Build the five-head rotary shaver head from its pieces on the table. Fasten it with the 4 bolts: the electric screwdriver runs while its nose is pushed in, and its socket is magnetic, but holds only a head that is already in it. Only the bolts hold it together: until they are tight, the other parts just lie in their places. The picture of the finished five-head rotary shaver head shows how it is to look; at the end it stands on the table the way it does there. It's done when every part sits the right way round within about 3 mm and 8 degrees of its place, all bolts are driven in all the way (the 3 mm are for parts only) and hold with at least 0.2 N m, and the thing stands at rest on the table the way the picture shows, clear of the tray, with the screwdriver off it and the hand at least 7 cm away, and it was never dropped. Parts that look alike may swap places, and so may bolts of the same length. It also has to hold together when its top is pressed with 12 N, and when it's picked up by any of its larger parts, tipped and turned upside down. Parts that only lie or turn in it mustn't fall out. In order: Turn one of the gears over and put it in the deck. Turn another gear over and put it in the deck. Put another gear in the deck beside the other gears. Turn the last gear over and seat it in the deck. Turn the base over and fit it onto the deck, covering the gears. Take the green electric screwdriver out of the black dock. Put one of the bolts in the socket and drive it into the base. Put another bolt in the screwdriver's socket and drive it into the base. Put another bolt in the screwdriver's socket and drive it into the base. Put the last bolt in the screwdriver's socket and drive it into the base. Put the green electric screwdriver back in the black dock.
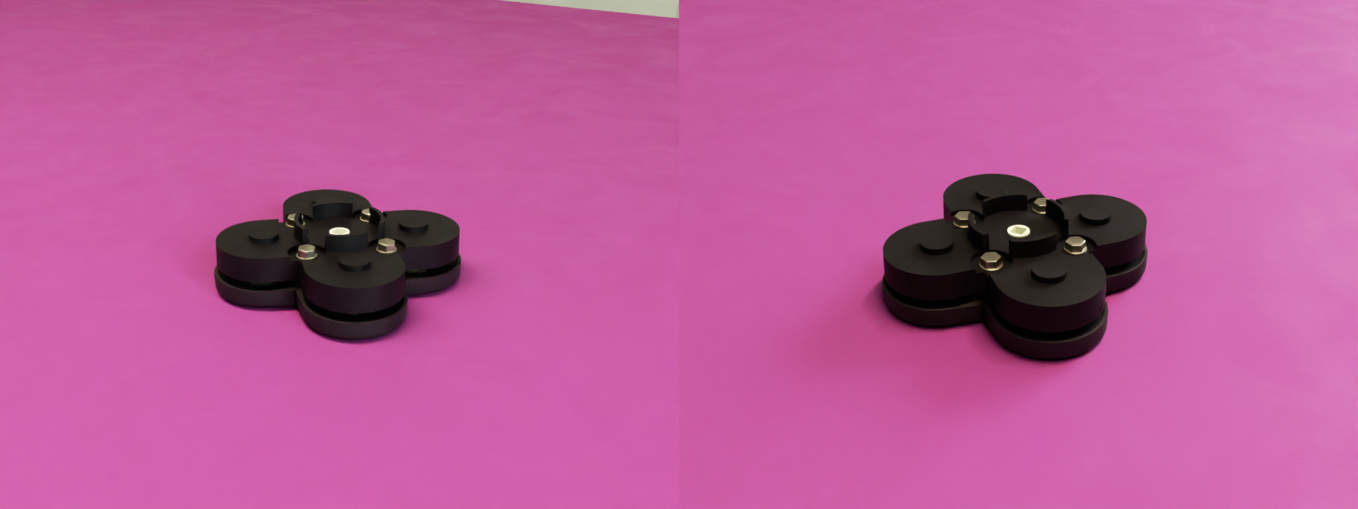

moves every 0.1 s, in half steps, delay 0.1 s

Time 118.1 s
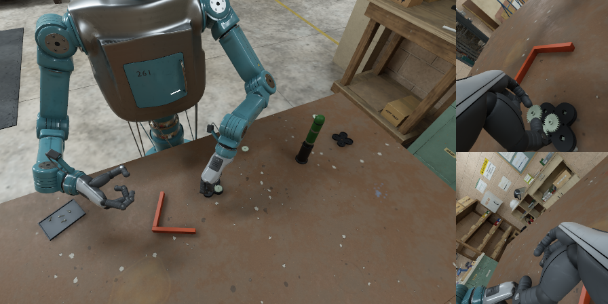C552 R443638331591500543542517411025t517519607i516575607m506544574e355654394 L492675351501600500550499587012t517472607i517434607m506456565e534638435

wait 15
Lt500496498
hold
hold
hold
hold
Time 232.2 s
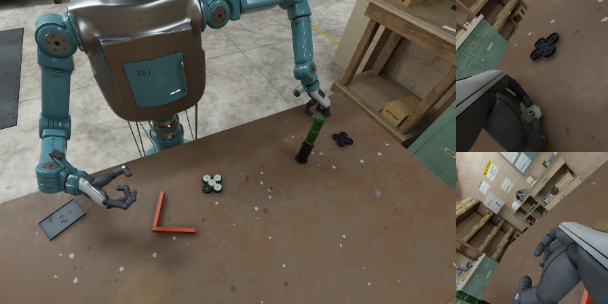C552 R445637331590500543542511410025t517519607i516575607m506544574e356654394 L603682445500600500408500538012t517472607i518435607m507456565e560582499

R539504521467500484500 L453456465494498519500
R541504517467500484500 L440466447494496526500
R541504517467500484500 L433472440494496529500
R541502517466500483500e546518509 L429476437492496530500
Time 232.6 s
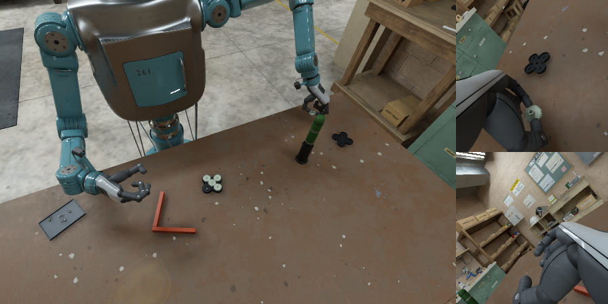C552 R453638336590499543542484411025t517519607i516575607m506544574e367658399 L593673437487599496408489537012t517472607i518435607m507456565e559573499

R540500516466500483500e537512501 L427476439489496530500
R539502514469500483500e532506497 L427476439489496530500i500503499
R539500517469500483500e534500496 L426474437492496530500
R543500519467500484500e535500495 L426476437492494530500
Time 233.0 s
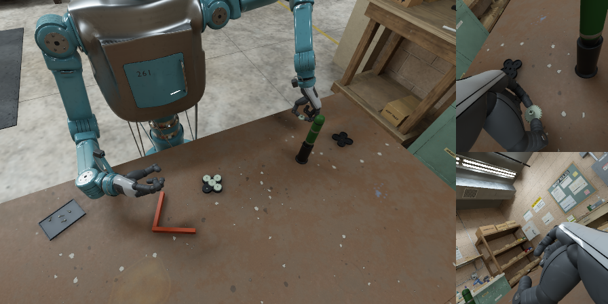C552 R462638339590498543538457418025t517519607i516575607m506544574e376661400 L576667423466593489411472535012t517472607i518435607m507456565e560573497

R547502521468500486500e534500493 L426476437490494531500
R556502527479500491500e525498494 L427476439489496530500
R565500533e515498494 L427478439491496529500
R547498525 L428478436492496530500
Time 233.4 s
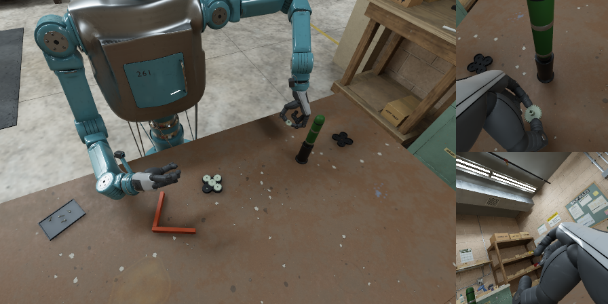C552 R473638344590498543534440428025t517519607i516575607m506544574e383661399 L560662410447583481418455534012t517472607i518435607m507456565e561584497

R520500511 L427478434492496530500e496610476
L427476434489496530500
L426476437489494530500
L429478440492494530500
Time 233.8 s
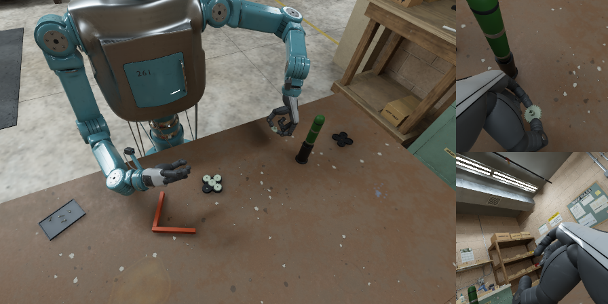C552 R478638347590499543534440428025t517519607i516575607m506544574e385660398 L543656396431568474428440535012t517472607i518435607m507456565e561606492

L430478439492496530500
L427478439491496529500
L424478441491494529500
L421480440489494530500
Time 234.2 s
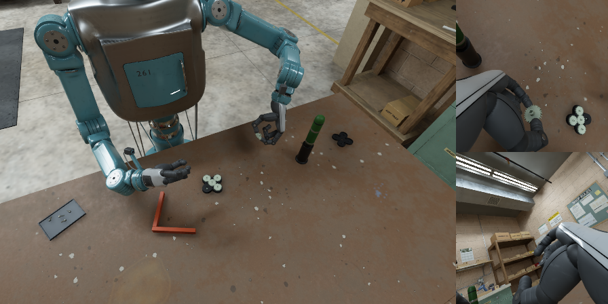C552 R478638347590499543534440428025t517519607i516575607m506544574e384660399 L527651383419549468441428537012t517472607i518435607m507456565e558620481

L423480439489496530500
L423478439491496529500
L424476436492494530500
L423478439492494530500
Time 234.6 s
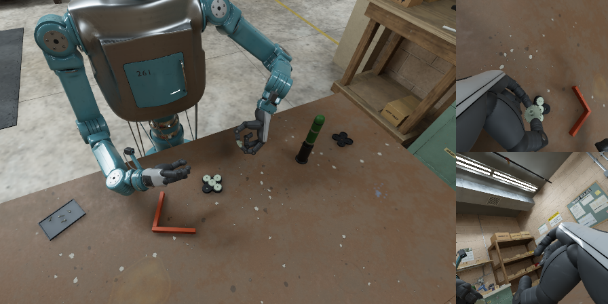C552 R478638347590499543534440428025t517519607i516575607m506544574e384660399 L510645370412529463457419540012t517472607i518435607m507456565e553631469

L423478439491494529500
L423480439491494529500
L424482436491494529500
L421490443494496519500
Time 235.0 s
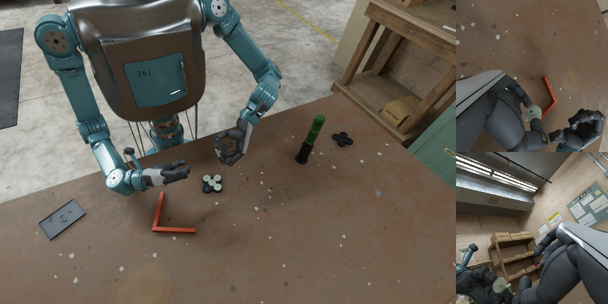C552 R477638347590499543534440428025t517519607i516575607m506544574e384660399 L493640356409506458474414544012t517472607i518435607m507456565e544640457

L423496454
L446500472498500501500
hold
hold
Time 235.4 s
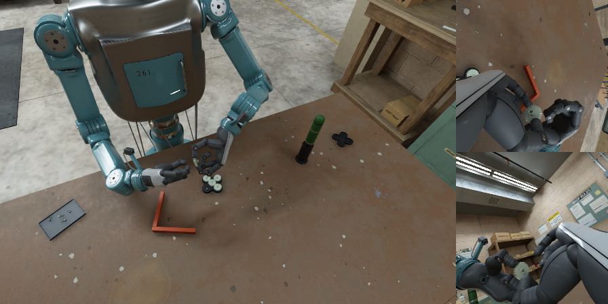C552 R477638347590499543534440428025t517519607i516575607m506544574e384660399 L479639348409500458479414546012t517472607i518435607m507456565e534644446

hold
L500500500
hold
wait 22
R503502500503504493500e500504507
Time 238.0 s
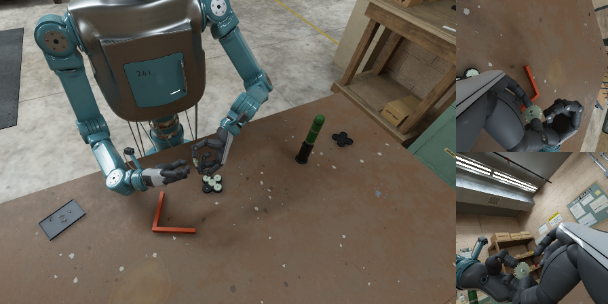C552 R477638347590499543534440428025t517519607i516575607m506544574e384660398 L480639348410500457479414546012t517472607i518435607m507456565e534644446

R506504505507512485500e510508525
R510504508511518480500t499501500i500499500
R509504509513518476500t500503499i501497499m500500497e537506552
R510504508513518476500e534504545
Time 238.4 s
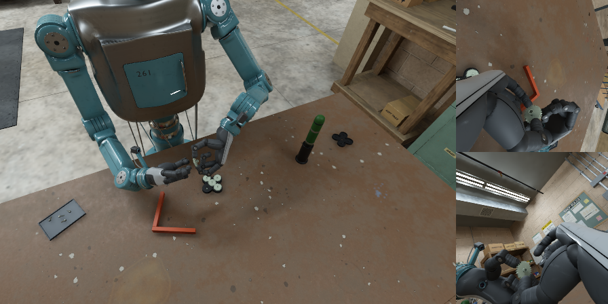C552 R479638347593486535520441422024t516520607i516574607m506544574e387662404 L480639348410500457479414546012t517472607i518435607m507456565e534645446

R512504506511516480500t500503499i500497499m500500497e531500537
R515502507507512485500t500502500i500498500m500500497e524500524
R515496507t500502500i500498500m500500497
R513496505t500502500i500498500m500500497
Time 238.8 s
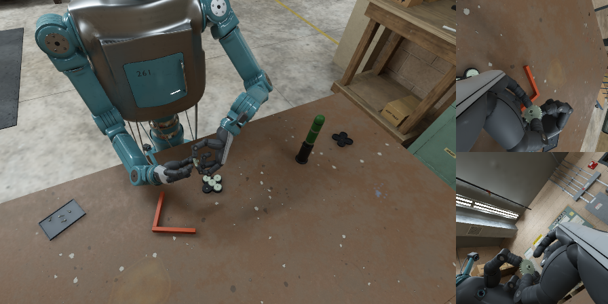C552 R482639348593472524505444417019t516523606i517571606m506544570e394662411 L480639348410500457479414546012t517472607i518435607m507456565e534644446

Rt500499500i500501501m500500505
Rt500498501
Rt501501501i500498501m500500505
Rt501504501i500496501
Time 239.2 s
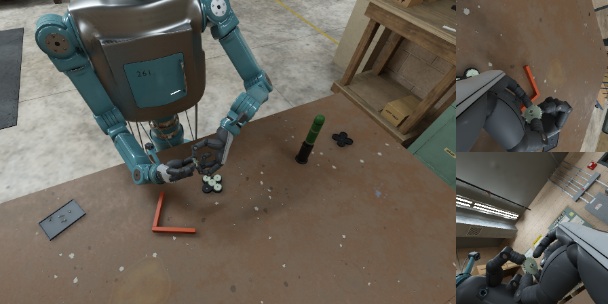C552 R483638349593472524505444417019t517523606i517571607m506544574e395662412 L480639348410500457479414546012t517472607i518435607m507456565e534645446

Rt501505500i501495500 Lt499497498
Rt500504500i500495500
Rt500501500i501496500
Rt500499499i500499499m500500499
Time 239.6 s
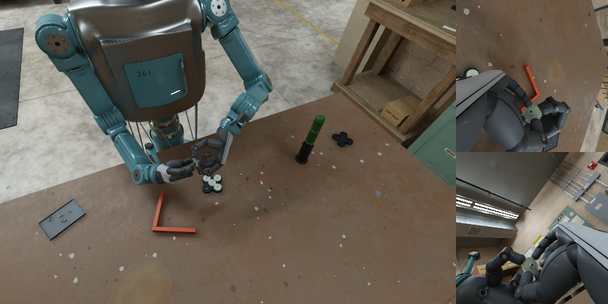C552 R483638349593472524505444417013t517527607i517566608m506544574e395662412 L480639348410500457479414546011t517472607i518435607m507456565e534645446

Rt500501498i500498498m500500497
hold
Rt500504499i500497499m500500497
Rm500500497
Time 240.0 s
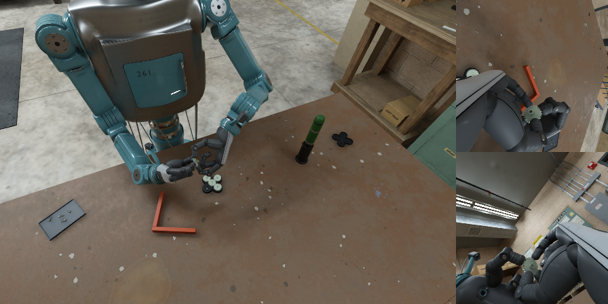C552 R483638349593472524505444417013t517527606i518565607m506544572e395662412 L480639348410500457479414546011t516472606i518435607m507456565e534645446

Rm500500497
Rm500500497
Rm500500497
Rm500500497
hold
Rm500501498
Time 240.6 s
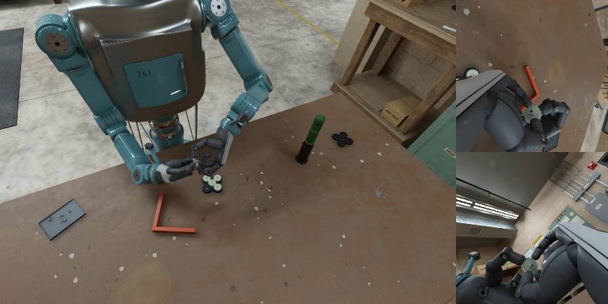C552 R483638349593472524505444417012t517527607i517565607m506544566e395662412 L480639348410500457479414546011t516472606i518435607m507456565e534645446

hold
hold
hold
hold
hold
Lt500497498
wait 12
Rt501502499
hold
hold
hold
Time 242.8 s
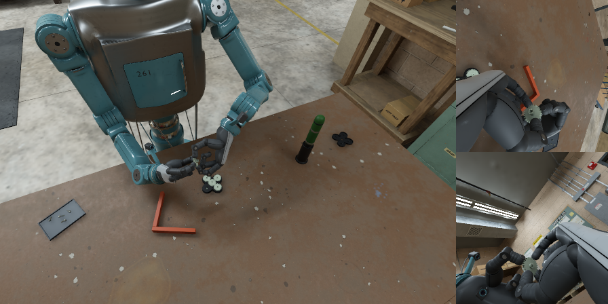C552 R483638349593472524505444417013t518527607i517565607m506545564e395662412 L480639348410500457479414546011t517472606i518435607m507456565e534645446

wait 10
Rt500503498
hold
hold
hold
hold
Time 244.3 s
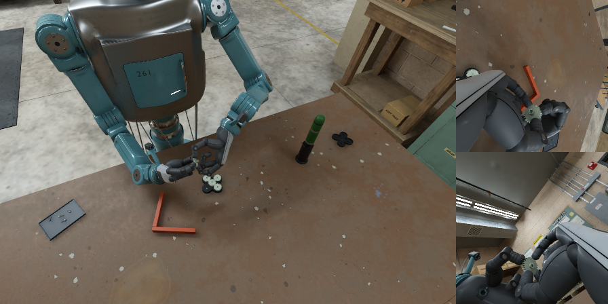C552 R483638349593472524505444417013t518527606i517566607m506545564e395662412 L480639348410500457479414546011t517472606i518435607m507456565e534645446

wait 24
Lt500498499
hold
hold
hold
hold
hold
hold
hold
Ri501496499
Lt499497498
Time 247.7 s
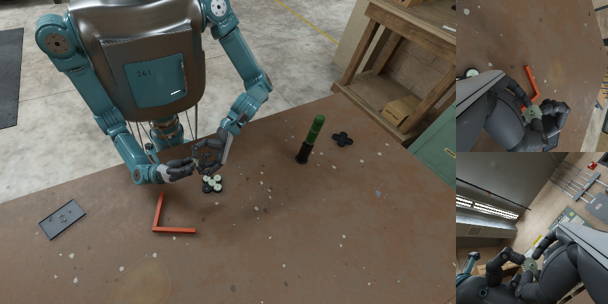C552 R483638349593472524505444417013t518528606i517566607m506545564e395662412 L480639348410500457479414546012t517472607i518435607m507456565e534645446

hold
Rt499502499 Lt499499499i500502499
Lt501500500i500501500
Lt500501500i500499500
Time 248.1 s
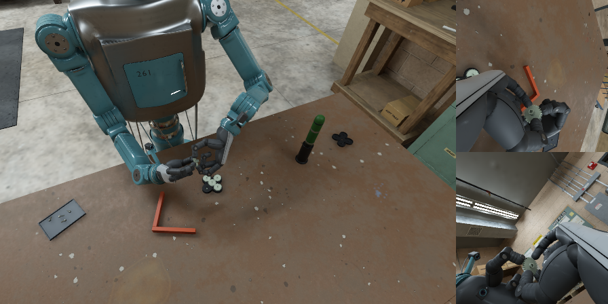C552 R483638349593472524505444417013t518528606i518566608m506545564e395662412 L480639348410500457479414546011t517472607i518435607m507456565e534645446

Rt500502499 Lt500502500i500498500
Lt500503500i500497500
Lt499504501i499497500
Lt499505500i499495500m500501504
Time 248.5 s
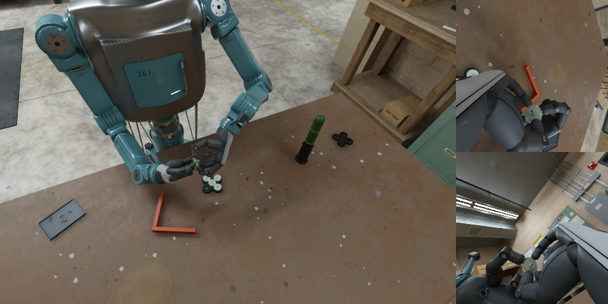C552 R483638349593472524505444417013t517528606i518566608m506545564e395662412 L480639348410500457479414546015t517474607i518433607m507456565e534645446

Lm500500506
Lt500502499m500500506
Lm500500505
hold
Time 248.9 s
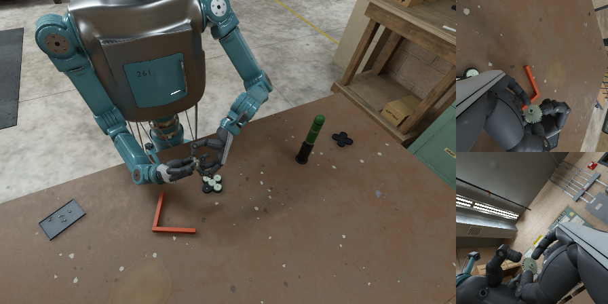C552 R483638349593472524505444417013t517528607i518566608m506545564e395662412 L480639348410500457479414546022t516479607i517428607m507456570e534645446

Lm500500502
R490504497e485500493 L517500507t500501500i500498500
R473510492e466502487 L549502522m500500501
R461514490495496503500 L574502536502498499500t500502500i500498500
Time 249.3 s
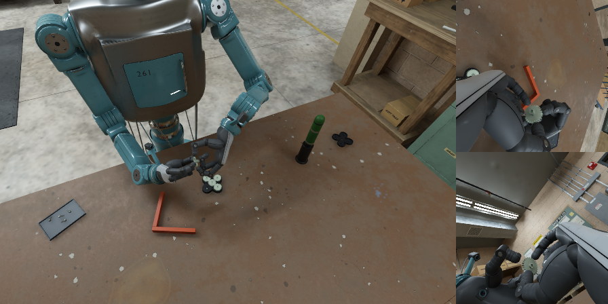C552 R482638349593472524505444417013t517528607i518566608m506545564e394662411 L481639348410500457479414546022t516479606i517428607m507456573e535644447

R464512491483488507500e454498459 L581504546505496494500
R465508488475484513500 L582504550508494490500
R464508486473484517500 L581506553512492486500
R462506488473484521500 L582506557516488484500
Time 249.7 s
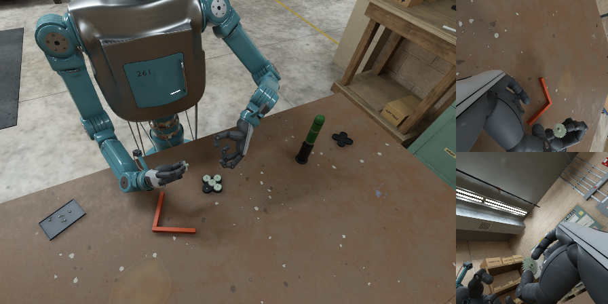C552 R474641347592480533513436424013t517528607i518566608m506545564e384662403 L498640357411505454474413542025t517481606i517426607m507456574e543640458

R461506490474484523500 L581508560516486484500
R461506490476484524500 L577510561516486484500i500499500
R464506491478486528500 L574510560517486483500
R465506493479486529500 L574510560518488485500
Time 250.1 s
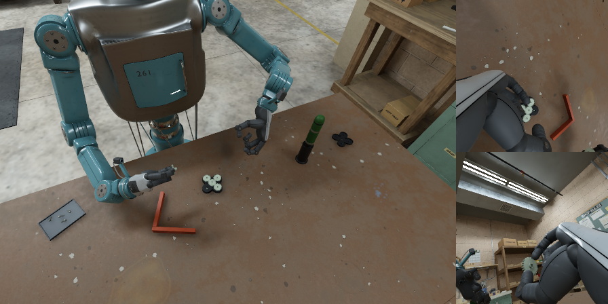C552 R466643345589503545533427440013t517528607i518566608m506545564e373658392 L515642370418521447460413529025t517481606i517425607m507456574e552632472

R468506496482486530500e443464454 L577508561518488485500
R470508496483488531500 L581508560520488483500t500501500
R473510497484490533500 L582508557521490481500
R477510499486490532500 L581510553521490481500
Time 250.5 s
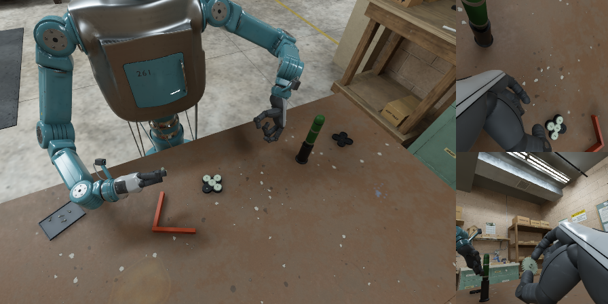C552 R459646344581529551554430454013t517528607i518566608m506545564e361651382 L533645382426538444447416512026t517481606i517425607m507456574e557620484

R484512502487490534500 L581510553521490481500
R490514502488492535500 L580512551522492479500i500499500
R494514502489494537500 L581514548522494479500
R500516503491494536500 L581516546524494478500
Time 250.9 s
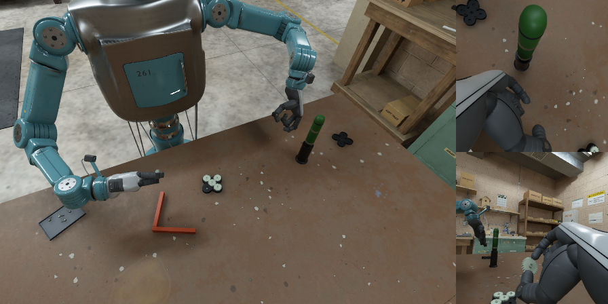C552 R454650345567553552574442464013t517528607i518565608m506545564e354643375 L551648394437557446435424496026t517482606i517425607m507456574e560608492

R505518507491494536500 L585520541526496477500
R511520509489496537500 L587520537524498476500t500501500
R520522511489498537500 L587520534524498476500
R530520511488500535500 L587520529524498476500
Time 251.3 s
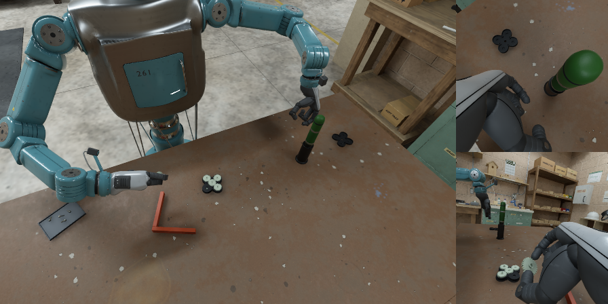C552 R455654346547572550588462471012t517528607i518565608m506545564e353635368 L569652403450574456424438482027t517482606i517424607m507456574e561604492

R538520512488502535500 L586524525523500474500
R544520513485504535500 L585526523523500474500
R551520513484506533500 L587526522523500474500
R556518514480510531500 L588526521523502474500
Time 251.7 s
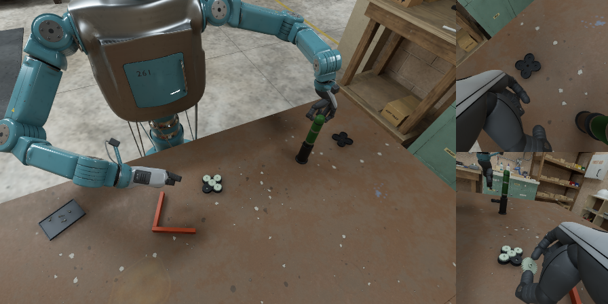C552 R461660348527586543595484472012t517528607i518565608m506545564e360630360 L589658409465589470414457472027t517483606i517424607m507456574e562607487

R559516515478514528500 L591526519522502472500
R559514515476518524500 L592526516522502472500t499501500i499499500
R558514513475520520500e574496490 L592526516522502472500
R556514510475522517500 L585528513520502473500
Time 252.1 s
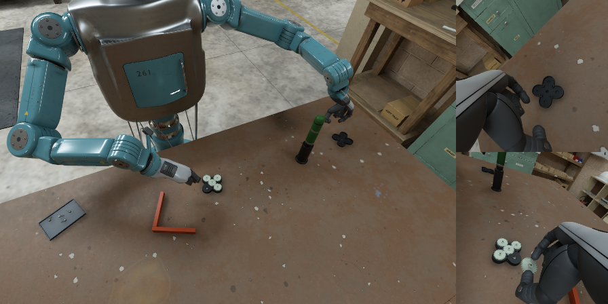C552 R473664351510596527593500464012t517528607i518565608m506545564e375629356 L609663414482597486408479468028t516483606i516424607m507456574e562612479

R550512509476526514500 L572532513519500475500
R543514509475528510500t501502499 L551542510513500481500
R536516506476528507500 L530554508
R525528504482522505500 L515548504501500494500
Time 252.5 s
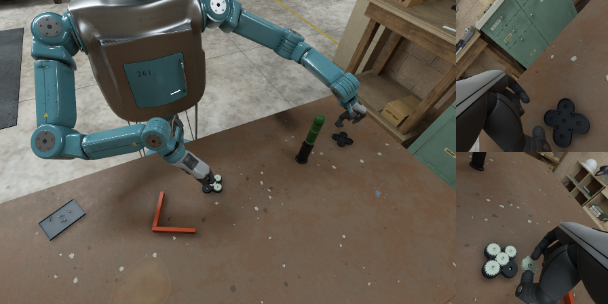C552 R484667352503600509585502448012t518528607i518565608m506545564e389630357 L625670418498600500406498467029t516483607i516423607m507456574e561616471

R512546504490512502500t500502499 L506526501
R503544500
R498524501
hold
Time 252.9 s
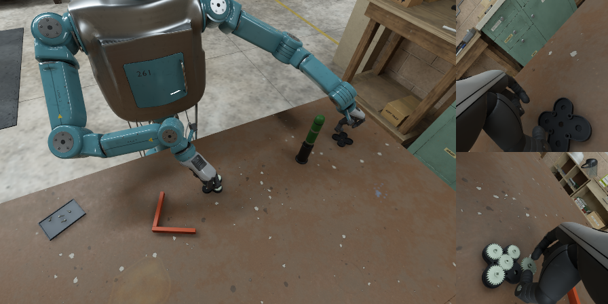C552 R487675352500600500579500439012t518528607i518565608m506545564e395634360 L627677419500600500406500466029t516483607i516423607m507456574e560619469

hold
hold
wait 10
Rt499502499
hold
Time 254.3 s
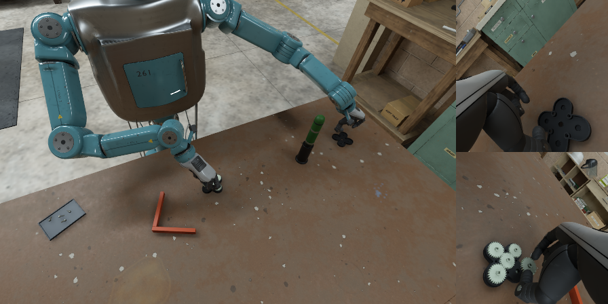C552 R487676352501600500579499439012t518528607i518565608m506545564e394634361 L627677419500600500406500466029t516483607i516423607m507456574e560619469

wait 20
Rt500502499
hold
hold
hold
hold
hold
hold
hold
R500504500502500499500
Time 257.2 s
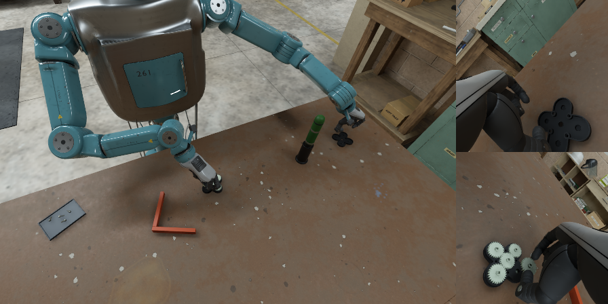C552 R487676352501600500579499439012t518528607i518565608m506545564e394634361 L627677419500600500406500466029t516483607i516423607m507456574e560619469

R499512498505504494500
R499520498509506491500
R499524498509508491500
R498522501507506493500
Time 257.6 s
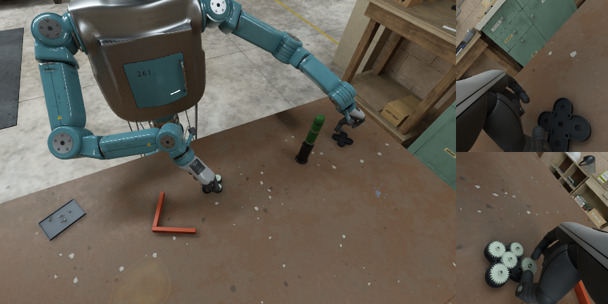C552 R487679352505600504577499437012t518528607i518565608m506545564e393636362 L627677419500600500406500467029t516483607i516423607m507456574e560619469

hold
hold
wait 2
Re498512511
Rt501502499
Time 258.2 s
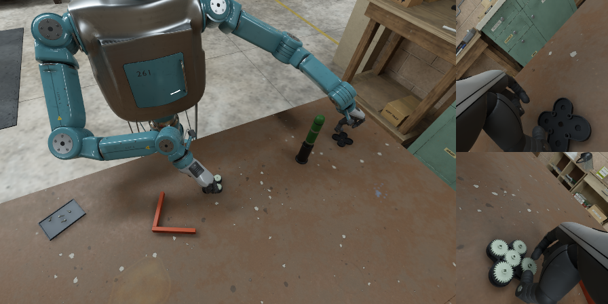C552 R487681352508600506576498435012t518528607i518565608m506545564e391638363 L627677419500600500406500466029t516483607i516423607m507456574e560619469

hold
Rt500503498i500495498
hold
hold
